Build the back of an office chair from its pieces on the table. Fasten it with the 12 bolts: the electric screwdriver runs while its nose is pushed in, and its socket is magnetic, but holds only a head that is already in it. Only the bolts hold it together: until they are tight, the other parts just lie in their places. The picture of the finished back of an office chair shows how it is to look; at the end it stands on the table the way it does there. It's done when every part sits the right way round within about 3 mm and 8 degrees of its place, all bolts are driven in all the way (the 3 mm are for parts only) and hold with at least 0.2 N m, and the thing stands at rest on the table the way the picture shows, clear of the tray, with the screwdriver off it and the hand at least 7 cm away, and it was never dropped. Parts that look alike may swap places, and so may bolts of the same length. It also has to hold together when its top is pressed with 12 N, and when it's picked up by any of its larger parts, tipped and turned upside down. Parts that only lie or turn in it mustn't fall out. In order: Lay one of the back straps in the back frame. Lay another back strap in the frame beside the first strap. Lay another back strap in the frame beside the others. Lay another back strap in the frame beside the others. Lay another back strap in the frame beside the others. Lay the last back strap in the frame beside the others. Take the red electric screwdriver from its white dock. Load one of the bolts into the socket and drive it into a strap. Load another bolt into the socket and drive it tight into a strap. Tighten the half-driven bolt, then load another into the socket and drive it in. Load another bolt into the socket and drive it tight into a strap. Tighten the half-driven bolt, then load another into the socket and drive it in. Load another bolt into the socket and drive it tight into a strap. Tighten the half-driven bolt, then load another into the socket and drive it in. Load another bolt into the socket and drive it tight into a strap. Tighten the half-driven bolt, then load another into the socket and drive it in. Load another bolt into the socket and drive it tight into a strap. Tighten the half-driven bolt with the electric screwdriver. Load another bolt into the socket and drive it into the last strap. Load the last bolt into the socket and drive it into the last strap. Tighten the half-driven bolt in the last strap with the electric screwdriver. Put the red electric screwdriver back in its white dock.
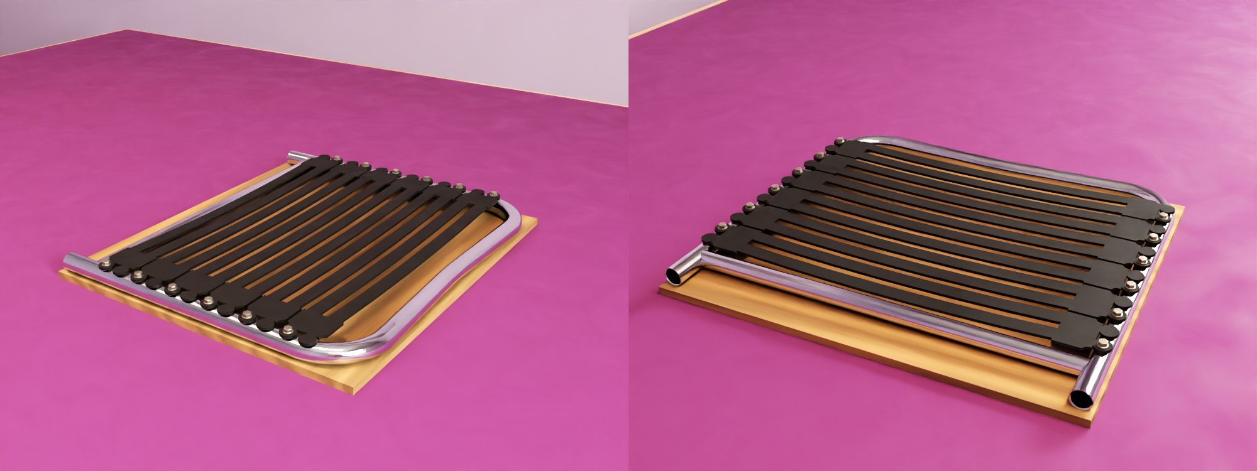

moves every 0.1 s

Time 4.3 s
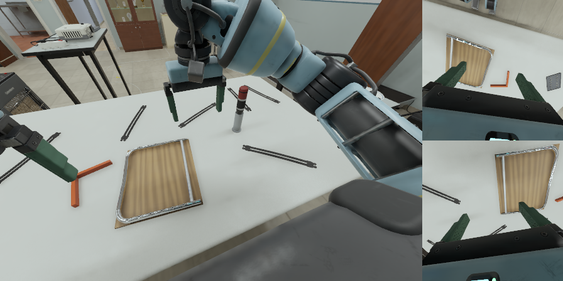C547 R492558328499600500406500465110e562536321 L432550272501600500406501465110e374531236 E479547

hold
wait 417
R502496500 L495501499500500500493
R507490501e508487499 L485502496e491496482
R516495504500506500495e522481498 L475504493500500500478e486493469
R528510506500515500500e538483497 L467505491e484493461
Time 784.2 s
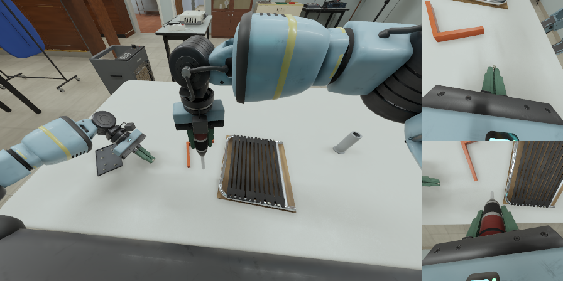C550 R493580313501600496599500513037e567519291 L445623326569564466457499410002e376569274 E505550

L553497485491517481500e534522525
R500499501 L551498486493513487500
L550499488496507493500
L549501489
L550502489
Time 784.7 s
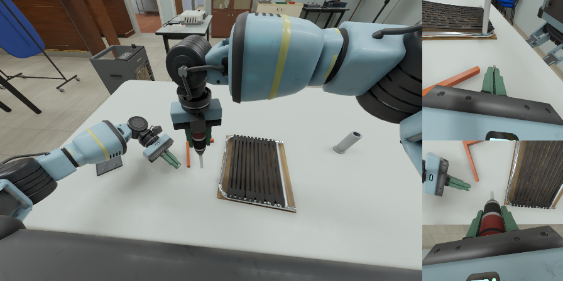C550 R492580314500600496599500513037e565519292 L472622319572548450443500418002e391578283 E505550

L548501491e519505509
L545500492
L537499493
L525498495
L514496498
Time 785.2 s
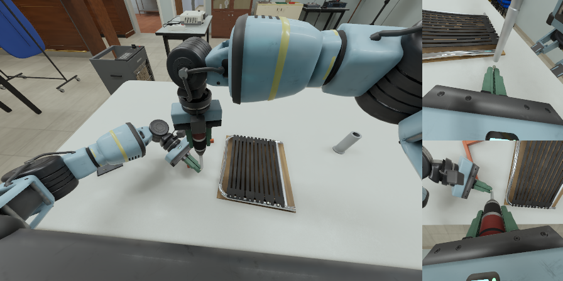C550 R492581314500600496599500513037e565520292 L491622315572548450443500418002e400581288 E505550

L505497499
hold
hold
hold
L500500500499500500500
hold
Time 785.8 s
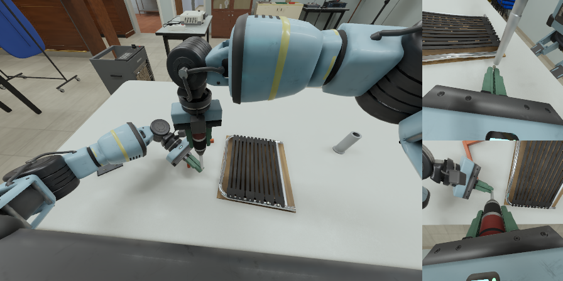C550 R492581314500600496599500513037e565519292 L492622315572548450443499418002e400581288 E505550

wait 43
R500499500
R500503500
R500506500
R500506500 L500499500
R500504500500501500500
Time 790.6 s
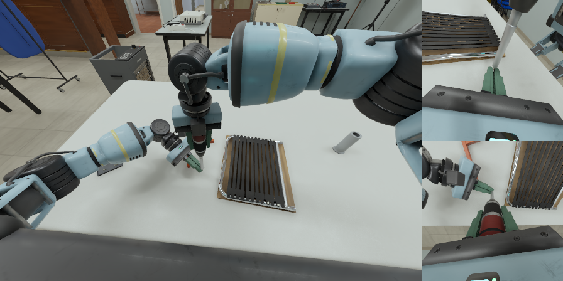C550 R492583314500600496599500513037e565521292 L492622315572548450443499418002e401581288 E505550

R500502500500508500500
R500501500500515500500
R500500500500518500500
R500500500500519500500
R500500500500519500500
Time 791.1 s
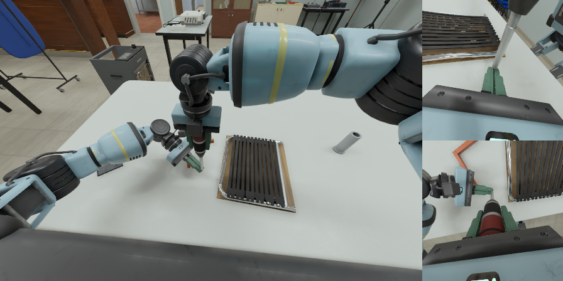C550 R492583314499600496599501484037e566520292 L492622315572548450443499418002e401581288 E505550

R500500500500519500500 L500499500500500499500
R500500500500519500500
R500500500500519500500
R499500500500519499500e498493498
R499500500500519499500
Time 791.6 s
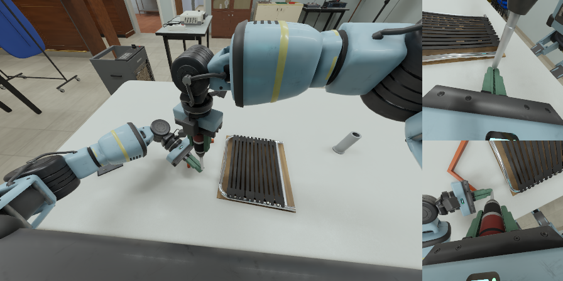C550 R492584315498600497587500450037e566518291 L492622315572548450443500418002e401582288 E505550

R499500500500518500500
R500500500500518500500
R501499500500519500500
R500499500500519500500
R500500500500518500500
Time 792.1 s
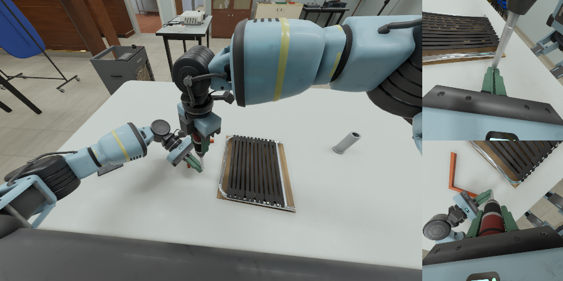C550 R492584315497600498565500424037e566516291 L492622315572548450443500418002e401581288 E505550

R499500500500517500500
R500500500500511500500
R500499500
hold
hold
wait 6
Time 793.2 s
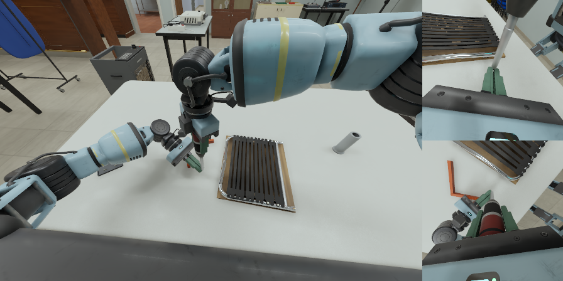C550 R492584315496600498554500416037e565515290 L492622315572547450443500418002e401581288 E505550

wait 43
L500501500500500501514
L500501500500500501507
hold
hold
hold
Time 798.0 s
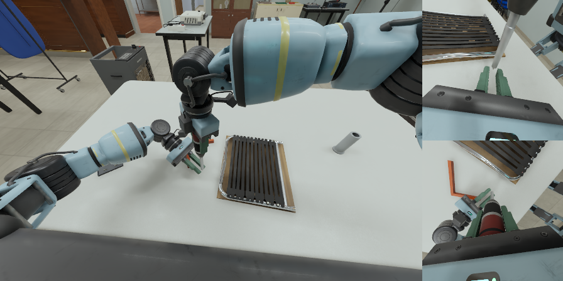C550 R492584315496600498554500416037e566515290 L492623315572548450443499418015e401581288 E505550

hold
hold
R500495500
R500489500
R506488504 L491500501
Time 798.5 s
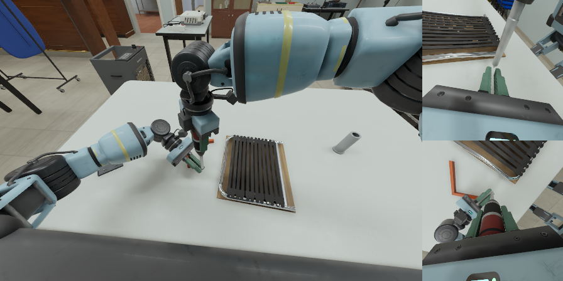C550 R492581315496600498554500416037e566514290 L492622316572548450443499418008e401581288 E505550

R515492508 L479499503
R526497515500498500500 L465499505
R535500521500495500500 L456499506
R541503524500492500500 L450499507e476491491
R543503525500491500500e527507497 L449499508
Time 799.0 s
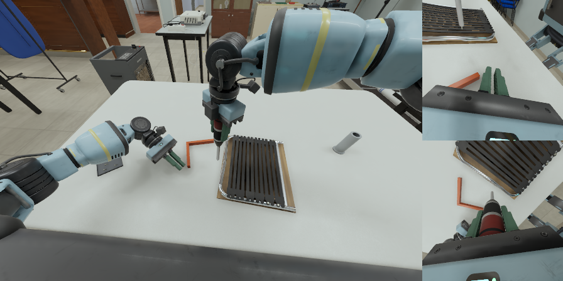C550 R509581325496600498561500421037e577515289 L470621319572548450443499418008e391578284 E505550

R544503525500490500500 L448500508502498503500
R543502525500489500500 L448500509505494506500
R543504525500488500500 L448502511507489513500
R543503526500488500500 L448503513509484519500
R543502527501488499500 L446504514511480524500
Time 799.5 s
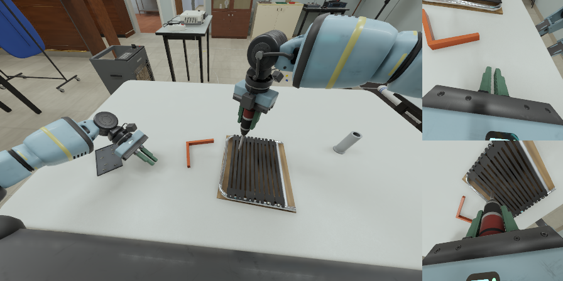C550 R533583338497600497576500436037e589520287 L442622325567569471461499408008e376569274 E505550

R543503525501488499500 L444504513510478528500e470469473
R542503524500489500500 L443503513508476530500
R543503525500489500500 L442502513506475532500
R542504525500490500500 L441503510502475533500
R541502524501491500500 L441500510499475532500
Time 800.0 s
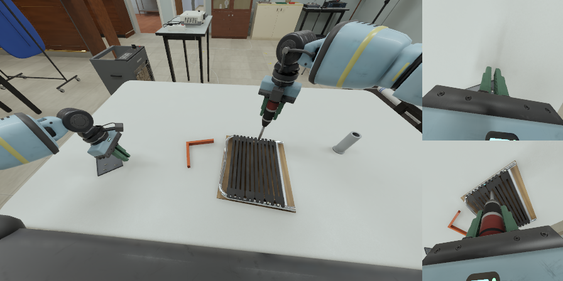C550 R556586352498600496588500452037e594526286 L411624331522597500505499400008e364557264 E505550

R535504521501493500500 L440500508497476531500
R527505516500496500500 L440500507495478528500
R515507510500498499500 L445500505493482524500e507497513
R505508504 L451501504493485519500
R501505501 L464504502495490513500
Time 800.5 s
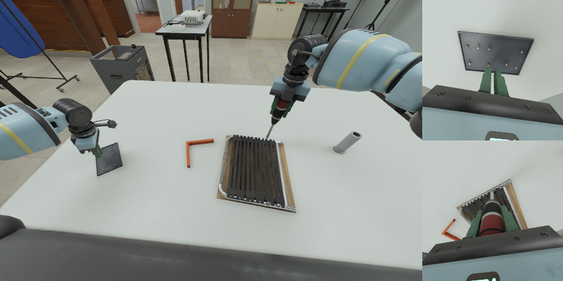C550 R566589358499600497590500457037e594530287 L381624335480598492540500408008e367555268 E505550

R500500500 L481508501497496506500
L492507500498499502500
hold
hold
hold
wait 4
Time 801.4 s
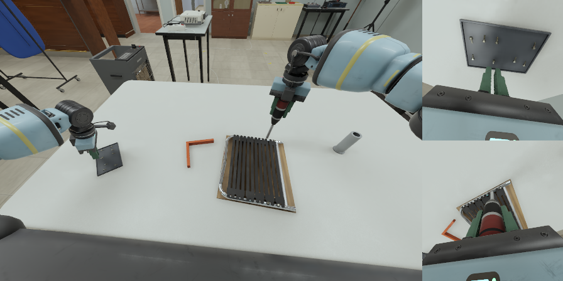C550 R566589358499600497590500457037e594530287 L378626335477597489541500409008e368556269 E505550

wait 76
L500501500
R500499499 L500507500
R499499499 L499512500
R499499499 L499512500
L500509500
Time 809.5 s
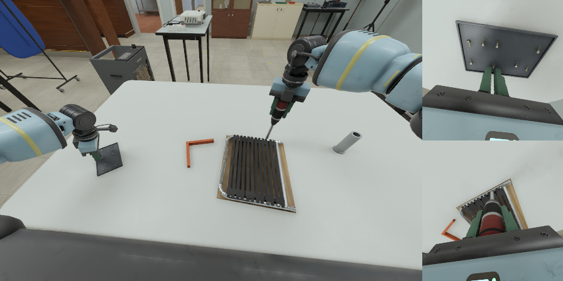C550 R566590358499600497590500457037e594530287 L378630335477597489541500409008e369557270 E505550

R500500500
R500501500 L500501500500500500492
hold
R500500500
R500500499
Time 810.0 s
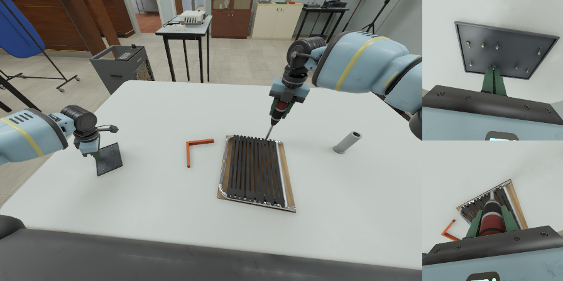C550 R566590358499600497590500457037e594531287 L378631335477597489541500409002e369558270 E505550

R500500499
hold
hold
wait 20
R501499499
hold
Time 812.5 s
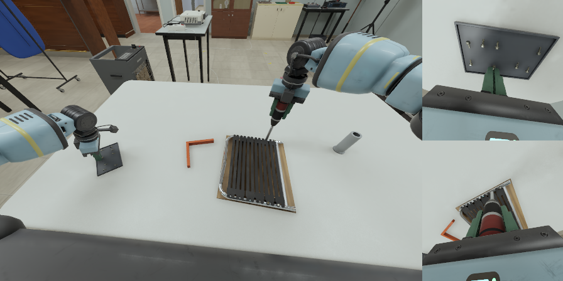C550 R566591357499600497590500457037e595531287 L378631335477597489541500409002e369558270 E505550

R501500500
R500501500
R500502500
R500502500
R500503500
R500504500
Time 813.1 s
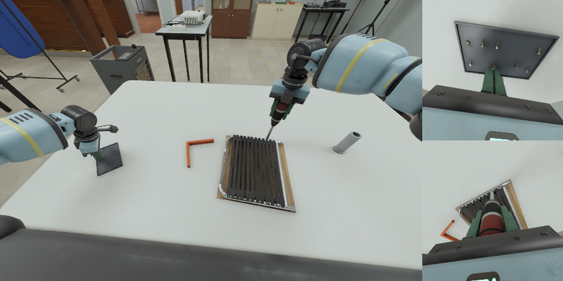C550 R566591358499600497590500457037e595531287 L378631335477597489541500409002e369558270 E505550

R500504500
R500504500
R500504500
R500504500
hold
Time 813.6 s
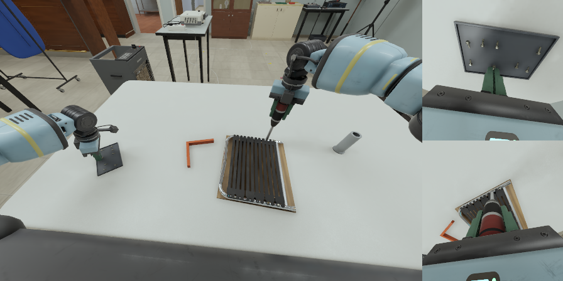C550 R566592358499600497590500457037e595531287 L378631335477597489541500409002e369558270 E505550

hold
hold
hold
hold
hold
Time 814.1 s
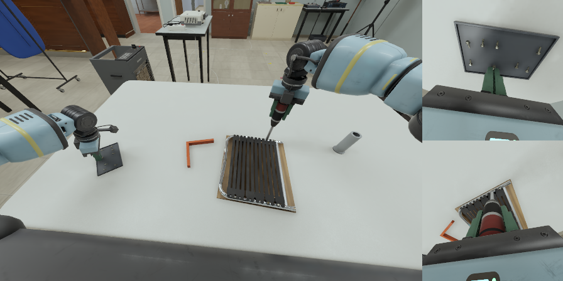C550 R566592358499600497590500457037e595531287 L378631335477597489541500409002e369558270 E505550

hold
R500502500
R500501500
R500500500
hold
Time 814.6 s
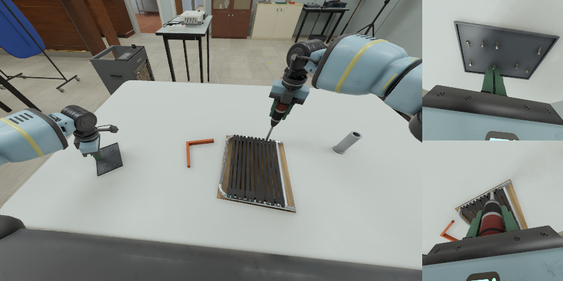C550 R566592358499600497590500457037e595531287 L378631335477597489541500409002e369558270 E505550

hold
hold
hold
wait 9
R500502500
R500504500
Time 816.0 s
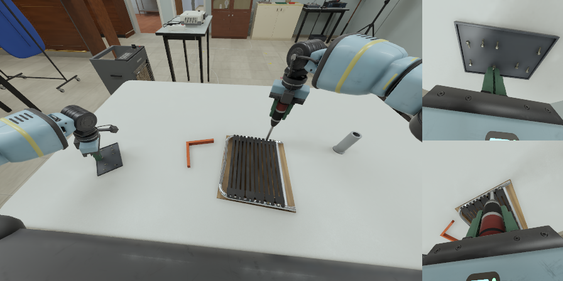C550 R566592358499600497590500457037e595531287 L378631335477597489541500409002e369558270 E505550

R500505500
hold
R500504500
hold
hold
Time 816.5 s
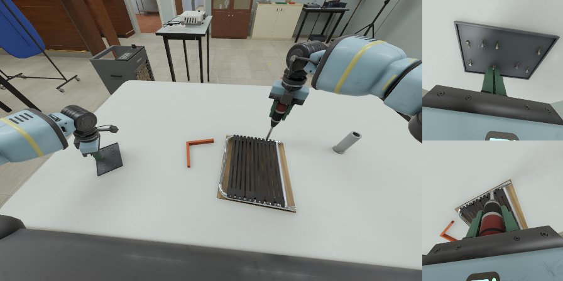C550 R566592358499600497590500457037e595532287 L378631335477597489541500409002e369558270 E505550

hold
hold
hold
R500504501
hold
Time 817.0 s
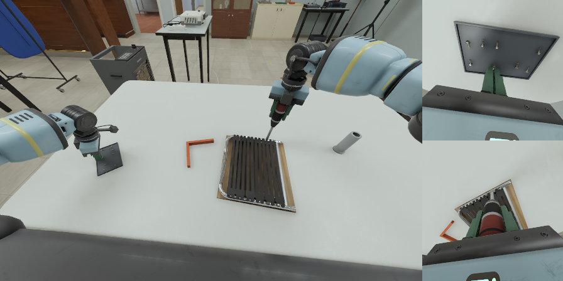C550 R566593358499600497590500457037e595532288 L378631335477597489541500409002e369558270 E505550

R500503500
hold
hold
hold
hold
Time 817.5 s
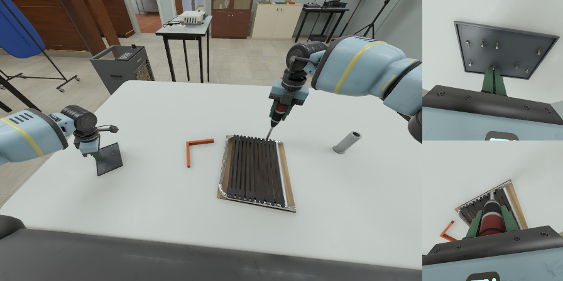C550 R566593358499600497590500457037e595532287 L378631335477597489541500409002e369558270 E505550

hold
R500503500
hold
R500503500
hold
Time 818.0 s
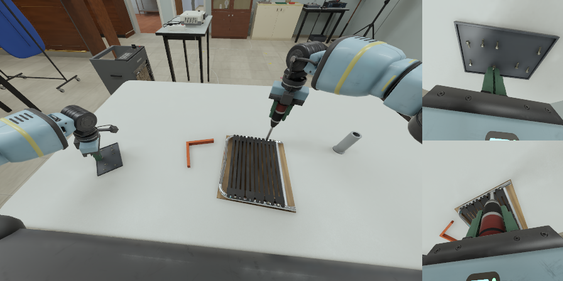C550 R566593358499600497590500457037e595532287 L378631335477597489541500409002e369558270 E505550

hold
hold
hold
R500504500
hold
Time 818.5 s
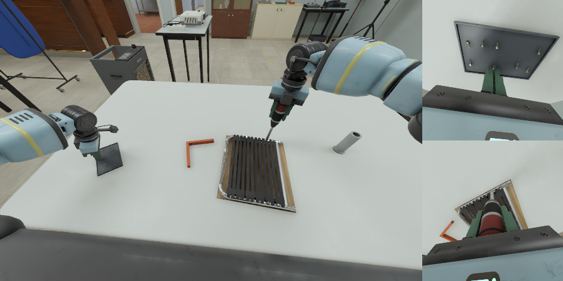C550 R567593358499600497590500457037e595532287 L378631335477597489541500409002e369558270 E505550

hold
hold
hold
hold
R500502500
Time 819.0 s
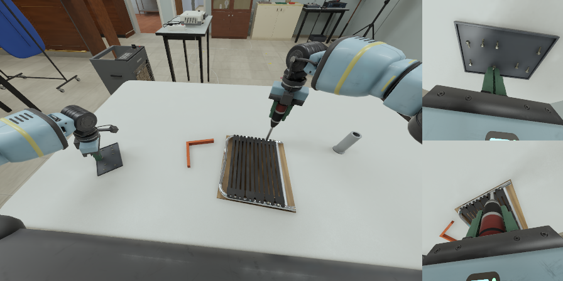C550 R567593358499600497590500457037e595532287 L378631335477597489541500409002e369558270 E505550

R500499500
R500499500
R500500500
hold
hold
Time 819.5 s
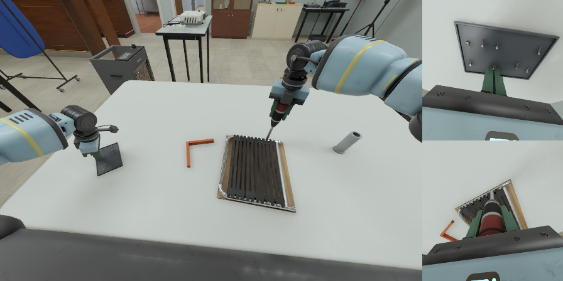C550 R566592357499600497590500457037e595532287 L378631335477597489541500409002e369558270 E505550

hold
hold
hold
hold
hold
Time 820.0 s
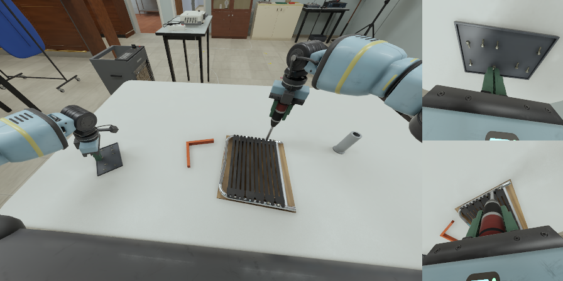C550 R566592357499600497590500457037e595532287 L378631335477597489541500409002e369558270 E505550

hold
hold
hold
hold
hold
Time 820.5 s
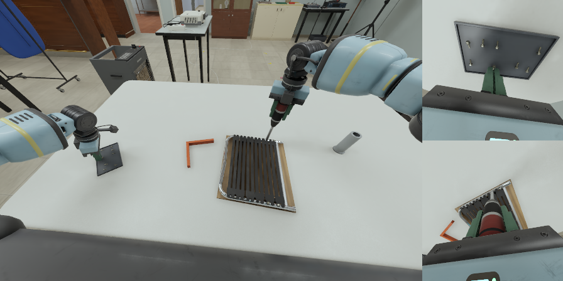C550 R566592357499600497590500457037e595532287 L378631335477597489541500409002e369558270 E505550

R500501500500498500500
R500500500500497500500
R500499500500497500500
R500497500
R500495500
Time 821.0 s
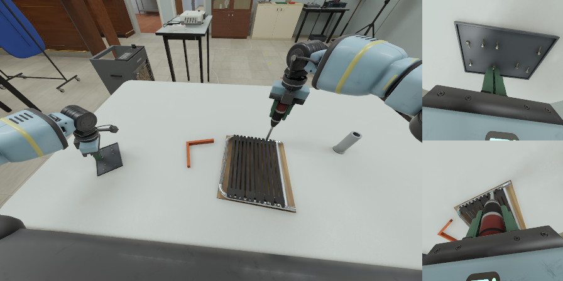C550 R566592357499600497592500461037e595531287 L378631335477597489541500409002e369558270 E505550

R500494500
R500494500
hold
hold
hold
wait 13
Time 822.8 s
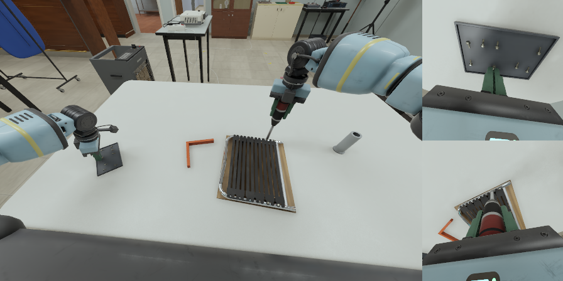C550 R567591357499600497592500461037e595531287 L378631335477597489541500409002e369558270 E505550

R499494497e501493499 L502494499501500499500
R497487492 L506484499501502498500
R495485480 L519480498503506493500
R492491465 L538487497505511487500
R490496455 L552494495506516480500
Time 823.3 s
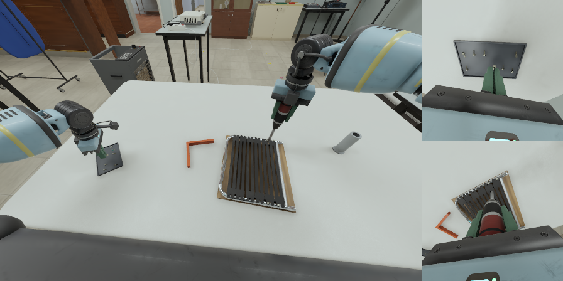C550 R564587347499600497592500461037e602526283 L390625334490599497530500405002e366556267 E505550

R489498452499501501500 L559499494506520475500e493499489
R488498451 L561501492505522471500
R488498451499501500500e521491482 L562500492503523468500
R488498452 L562499490499524467500
R488499452 L560499489497525467500
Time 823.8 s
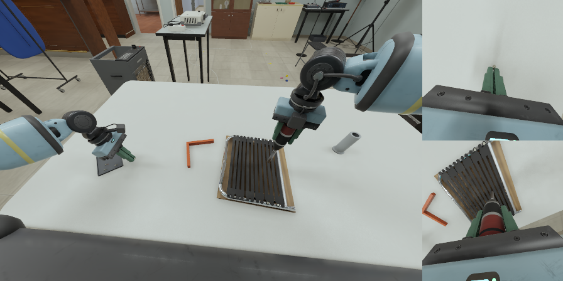C550 R557587321499600497591500459037e615523273 L423625329543590493487499401002e365558265 E505550

R489500452499501500500 L559499488494525467500
R489499452e512494486 L558497488492524469500
R488499451500501501500 L557497487490522473500e531527529
R488499451 L555496487489519477500
R490499456 L554496488491515482500
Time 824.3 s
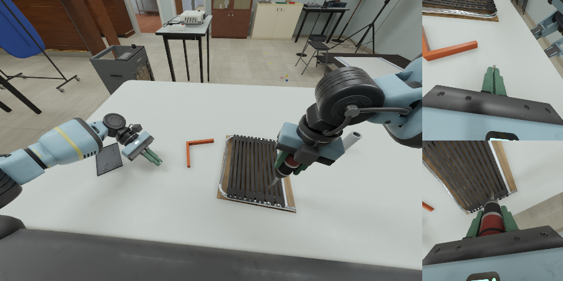C550 R551586294498600497591501458037e621520265 L453622322571555457449500414002e380571277 E505550

R492502463 L554500488493510489500
R494505475 L553502490496505495500
R497508487 L553502491499501498500e522508512
R499507496 L551502492
L549500493
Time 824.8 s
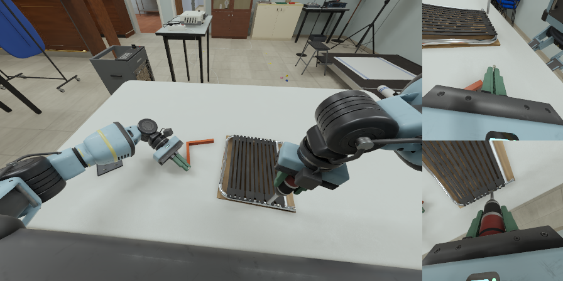C550 R549590285498600497591501458037e623521264 L482623317572548450443499418002e394579285 E505550

L540499493
R500499500 L526496496
L513496498
hold
hold
